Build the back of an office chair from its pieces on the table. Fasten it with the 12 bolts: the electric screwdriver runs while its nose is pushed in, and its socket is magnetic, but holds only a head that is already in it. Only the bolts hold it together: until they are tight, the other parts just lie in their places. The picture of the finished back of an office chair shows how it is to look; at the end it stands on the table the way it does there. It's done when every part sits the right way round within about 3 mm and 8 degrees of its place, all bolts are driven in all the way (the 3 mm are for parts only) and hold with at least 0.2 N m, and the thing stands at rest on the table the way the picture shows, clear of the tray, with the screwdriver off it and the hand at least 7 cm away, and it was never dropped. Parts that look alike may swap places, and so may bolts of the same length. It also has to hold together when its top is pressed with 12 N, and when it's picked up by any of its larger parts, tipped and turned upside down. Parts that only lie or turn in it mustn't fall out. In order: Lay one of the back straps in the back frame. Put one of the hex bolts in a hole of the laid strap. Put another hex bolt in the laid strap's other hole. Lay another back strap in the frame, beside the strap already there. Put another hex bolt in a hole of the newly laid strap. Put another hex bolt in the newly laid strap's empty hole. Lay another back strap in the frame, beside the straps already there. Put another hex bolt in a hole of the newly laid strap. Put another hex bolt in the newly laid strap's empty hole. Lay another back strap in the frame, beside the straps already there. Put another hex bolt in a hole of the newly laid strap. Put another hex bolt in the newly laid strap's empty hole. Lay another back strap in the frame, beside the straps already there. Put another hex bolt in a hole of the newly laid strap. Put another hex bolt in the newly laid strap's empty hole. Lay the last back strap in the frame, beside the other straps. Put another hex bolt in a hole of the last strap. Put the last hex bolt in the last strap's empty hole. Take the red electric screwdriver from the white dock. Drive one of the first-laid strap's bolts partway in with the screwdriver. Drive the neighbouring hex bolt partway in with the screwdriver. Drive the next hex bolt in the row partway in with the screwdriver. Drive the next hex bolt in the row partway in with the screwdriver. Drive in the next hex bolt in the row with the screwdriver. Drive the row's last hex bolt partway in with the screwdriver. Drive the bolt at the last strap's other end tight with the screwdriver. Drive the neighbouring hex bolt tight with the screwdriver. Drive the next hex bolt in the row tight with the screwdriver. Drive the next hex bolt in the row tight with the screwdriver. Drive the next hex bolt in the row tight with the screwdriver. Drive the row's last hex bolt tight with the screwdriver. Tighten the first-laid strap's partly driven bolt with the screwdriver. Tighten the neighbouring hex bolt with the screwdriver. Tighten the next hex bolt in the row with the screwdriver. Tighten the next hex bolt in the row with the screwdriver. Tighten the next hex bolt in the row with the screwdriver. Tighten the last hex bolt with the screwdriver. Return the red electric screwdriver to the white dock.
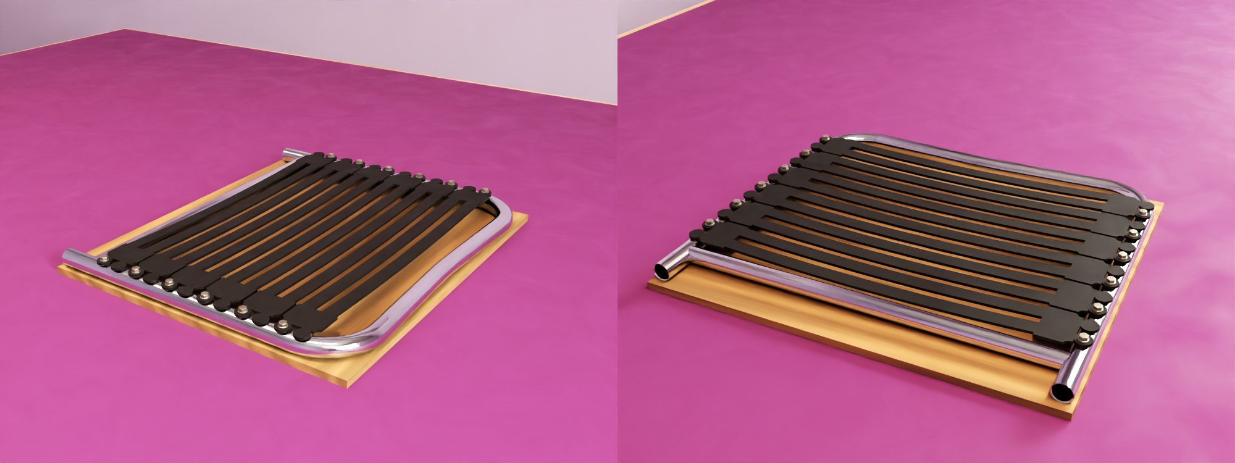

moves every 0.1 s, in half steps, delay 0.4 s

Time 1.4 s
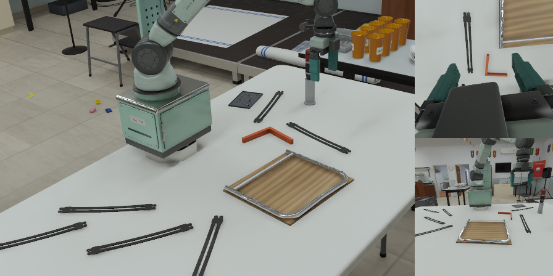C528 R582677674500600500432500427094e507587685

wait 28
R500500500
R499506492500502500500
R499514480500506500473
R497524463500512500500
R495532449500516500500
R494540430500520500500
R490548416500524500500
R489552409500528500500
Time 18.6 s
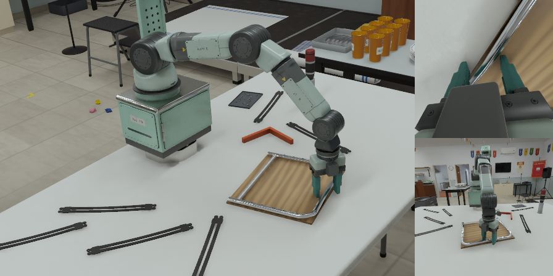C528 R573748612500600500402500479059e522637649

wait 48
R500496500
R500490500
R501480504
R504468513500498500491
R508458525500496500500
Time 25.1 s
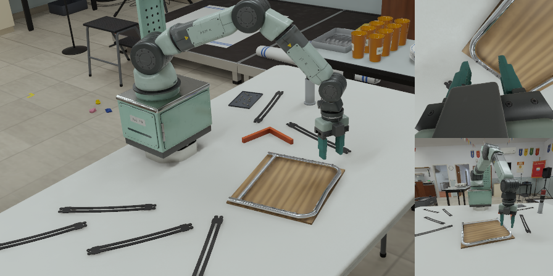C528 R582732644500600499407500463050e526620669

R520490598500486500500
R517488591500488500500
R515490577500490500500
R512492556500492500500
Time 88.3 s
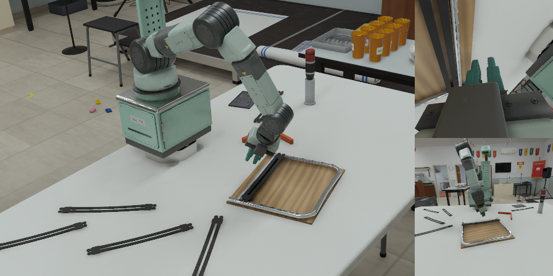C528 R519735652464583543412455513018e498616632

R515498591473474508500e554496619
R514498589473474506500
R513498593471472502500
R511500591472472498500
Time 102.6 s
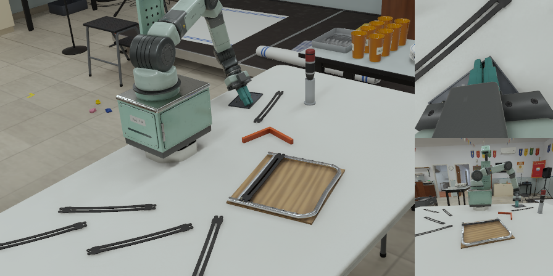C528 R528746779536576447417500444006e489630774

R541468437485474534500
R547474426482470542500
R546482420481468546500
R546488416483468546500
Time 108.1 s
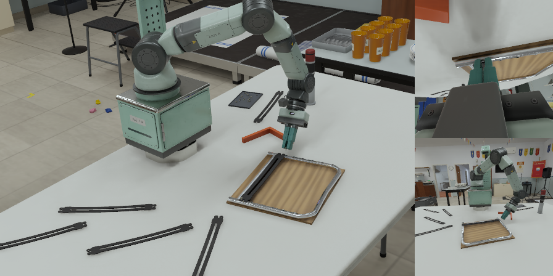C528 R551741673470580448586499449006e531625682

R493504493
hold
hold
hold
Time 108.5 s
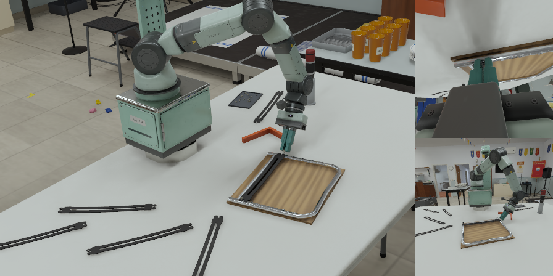C528 R549743671470580448586499449006e531625681

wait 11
R502500502
hold
hold
hold
hold
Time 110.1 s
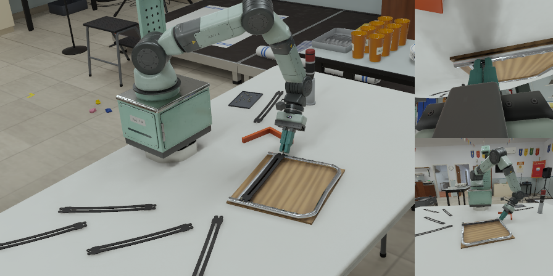C528 R548743670470580448586499449006e531625681

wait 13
R500502500
R500506500
R500506500
hold
R500502500
hold
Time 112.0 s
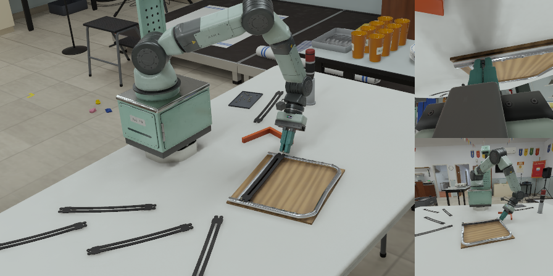C528 R549743670470580448586499449006e531625681

hold
hold
hold
hold
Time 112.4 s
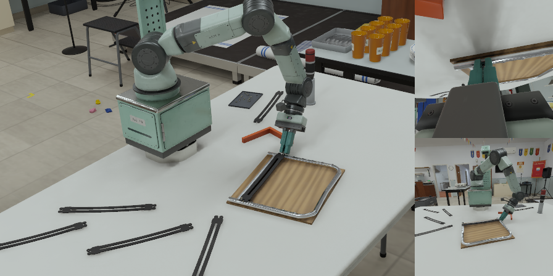C528 R549744670470580448586499449006e531626681

hold
hold
hold
hold
hold
hold
hold
R500500500500500500505
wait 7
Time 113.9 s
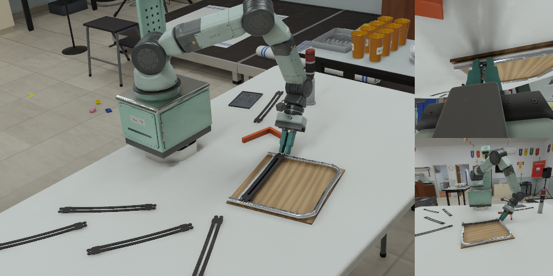C528 R549744670470580448586499449011e531626681

hold
hold
hold
hold
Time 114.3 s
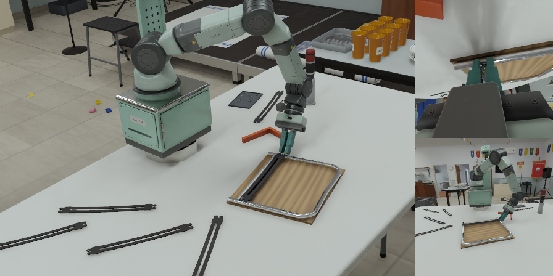C528 R549744670470580448586499449011e531626681

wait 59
R500496500
R500490500
R499480496
R496472487502500500500
R488466470504498499539
R480464453508496497500
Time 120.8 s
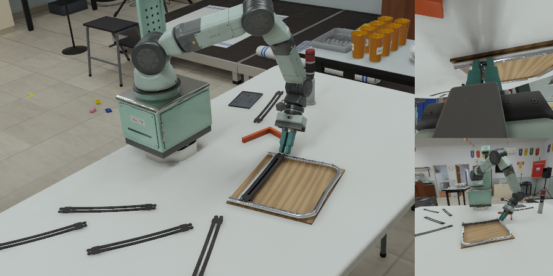C528 R549744670470580448586499449011e531625681

R471464433511496495500
R463470420513494494500
R456478413515494494500
R454486411515492494500
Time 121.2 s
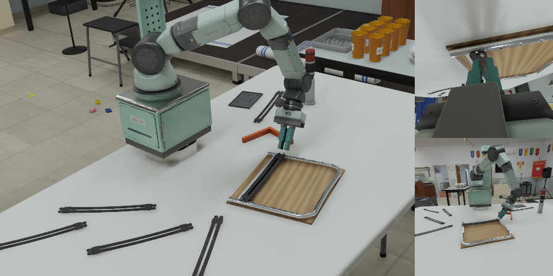C528 R547738666471582450587500450011e529620679

R454494415515492494500e447472432
R454500415515494494500
R452502412515494494500
R450502414515494494500
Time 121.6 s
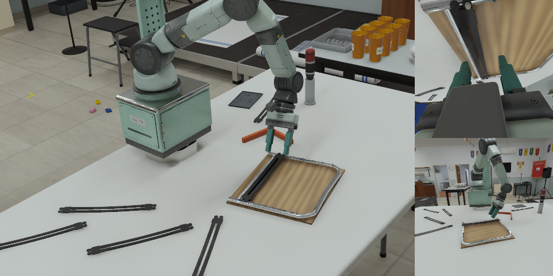C528 R539732649477587457589501454050e519608666

R447500416515494494500
R445502417513492494500
R441502415513492494500
R441500415515494494500
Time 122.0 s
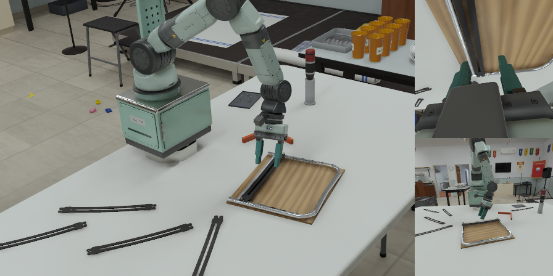C528 R527732629483593468591502459050e504602649

R441496419515494494500
R439496421515494494500
R436496422515492494500e388514436
R436496422515492494500
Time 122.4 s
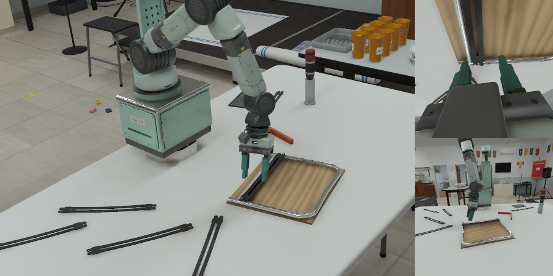C528 R517732613488596475593502464050e494601639

R434492422513494494500
R434490422513494494500
R436488426513494494500
R444490439513494494500
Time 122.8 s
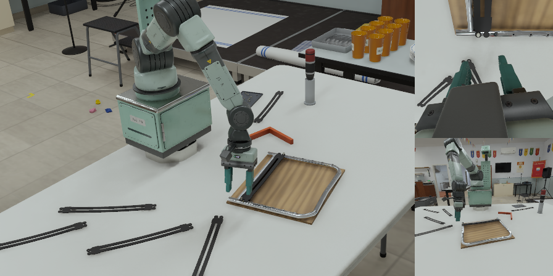C528 R502731594494599487595502469050e467604623

R460492456511494495500
R468496467507496497500
R480498481
hold
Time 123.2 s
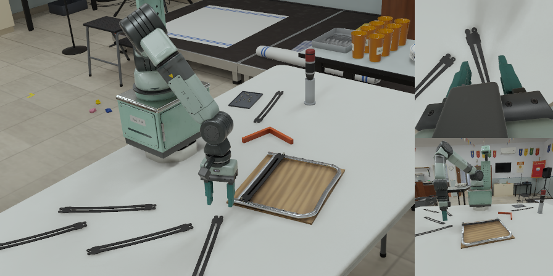C528 R491729581498600495596501473050e450609617

R500500498500500500500
hold
hold
hold
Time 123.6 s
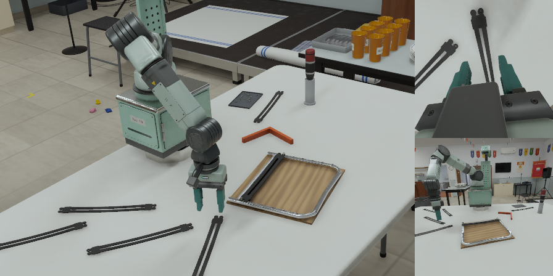C528 R485728575500600500597500475050e441613615

R500500500
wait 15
R499502496500500500492
R497508490
R493516479
R491524466
R488530454
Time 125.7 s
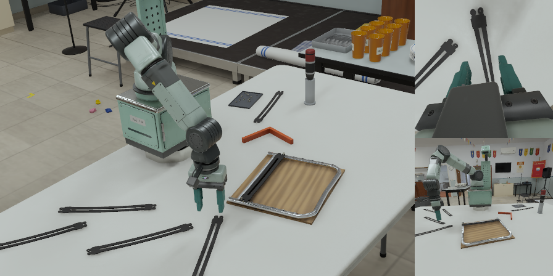C528 R485728575500600500597500475050e441613614

R487538448
R487540448
R486542456
R491538466
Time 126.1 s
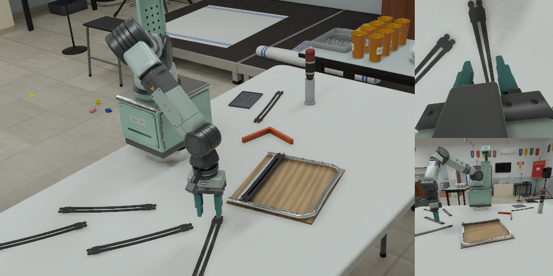C528 R483732569500600500597500475042e440620611

R495536481
R497532492
R498526498
R500520498
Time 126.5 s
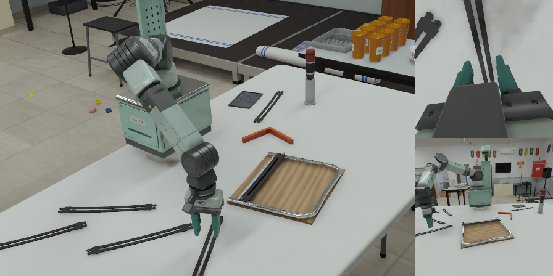C528 R481740559500600500597500475042e441631608

R500514500
R500508500
hold
hold
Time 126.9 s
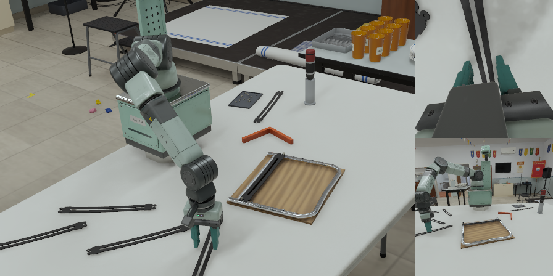C528 R480747557500600500597500475042e442636607

hold
hold
hold
hold
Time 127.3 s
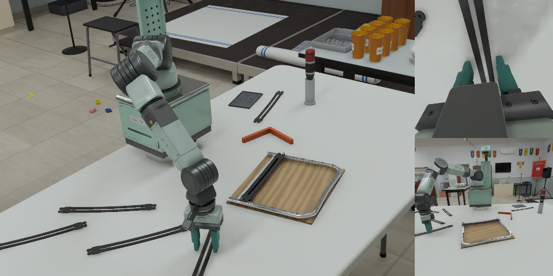C528 R480748557500600500597500475042e442637606

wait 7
R500502500
R500506500
R500510500
R500508500
hold
hold
hold
hold
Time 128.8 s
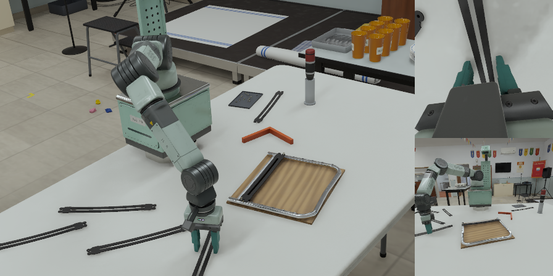C528 R480750557500600500597500475042e442638606

R500502500500502500480
hold
hold
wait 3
R500502500500500500493
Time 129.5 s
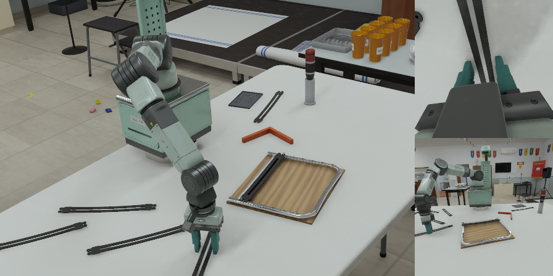C528 R480750557500600500597500474027e442638606

R500502500500500500504
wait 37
R500496500
R500490500
R503478505
R510464512
R523452521500502500500
R535446535
R547446551502504500500
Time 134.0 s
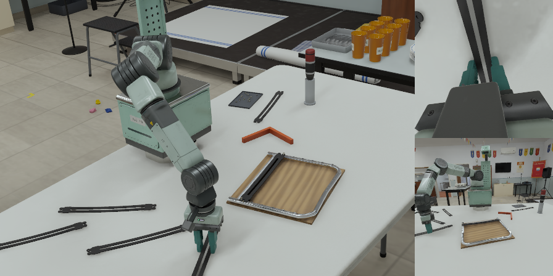C528 R480748557500600500597500474027e442636607

R555452564502506500500
R564464574500508500500
R570478579500508500500
R569490583502508500500
